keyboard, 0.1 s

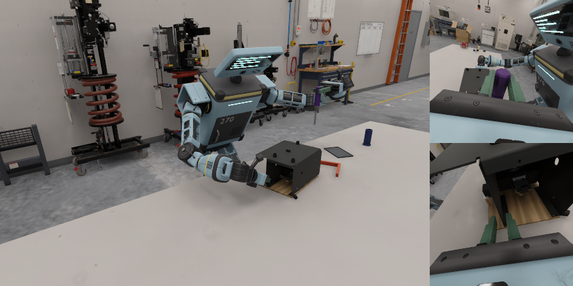R 207 577 1062, 61 50 61, 71 0 -71, 21. L 518 237 1360, -88 8 -47, -47 0 88, 27. Base. Camera 624, -1 35 94, 100 4 0

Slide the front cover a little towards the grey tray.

R> d2 w2 L> x27
